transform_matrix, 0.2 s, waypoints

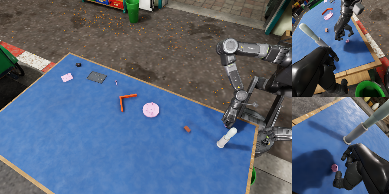R 415 -315 28, 1 0 -100, 100 1 1, 20, tips 16 23 107, 17 72 108, 6 43 74, -10 40 66, -21 39 60. L 443 -96 125, -16 -2 -99, -17 99 1, 36, tips 15 -11 113, 15 -83 114, 6 -43 74, -10 -40 66, -21 -39 59. Base. Camera 1131 -561 1065, -52 -27 -81, -45 89 -1
right matrix: -0.011 1.000 0.008 0.415 1.000 0.011 0.003 -0.315 0.002 0.008 -1.000 0.028; gripper: 0.020; thumb: 0.016 0.023 0.107; index: 0.017 0.072 0.108; middle: 0.006 0.043 0.074; ring: -0.010 0.040 0.066; little: -0.021 0.039 0.060
left matrix: -0.974 -0.166 -0.157 0.443 -0.165 0.986 -0.019 -0.096 0.158 0.007 -0.987 0.125; gripper: 0.036; thumb: 0.015 -0.011 0.113; index: 0.015 -0.083 0.114; middle: 0.006 -0.043 0.074; ring: -0.010 -0.040 0.066; little: -0.021 -0.039 0.059
base: 0.000 0.000 0.000

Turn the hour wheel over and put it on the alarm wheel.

right matrix: -0.011 1.000 0.008 0.416 1.000 0.011 0.002 -0.315 0.002 0.008 -1.000 0.024; index: 0.017 0.071 0.108; middle: 0.006 0.044 0.074; little: -0.021 0.039 0.059
left thumb: 0.015 -0.012 0.113; index: 0.015 -0.082 0.114; middle: 0.006 -0.044 0.073
